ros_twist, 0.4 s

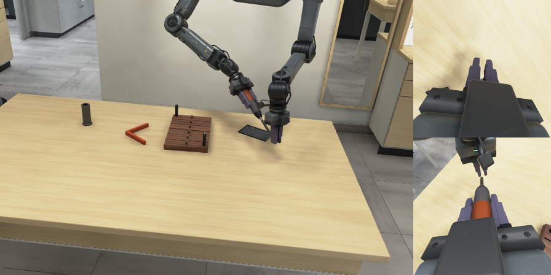R 414 117 210, 49 71 -51, 82 -58 -2, 34. L 520 263 120, 8 12 -99, 82 -57 0, 12. Base. Camera 1960 490 893, -82 -30 -48, -38 93 6

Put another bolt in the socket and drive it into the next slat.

right_twist: {linear: {x: 0.002, y: -0.036, z: 0.011}, angular: {x: -0.07, y: 0.06, z: 0.00}}
right_gripper: {position: 0.000}
left_twist: {linear: {x: 0.000, y: 0.000, z: 0.000}, angular: {x: 0.00, y: 0.00, z: 0.00}}
left_gripper: {position: 0.012}
cmd_vel: {linear: {x: 0.000, y: 0.000}, angular: {z: 0.000}}
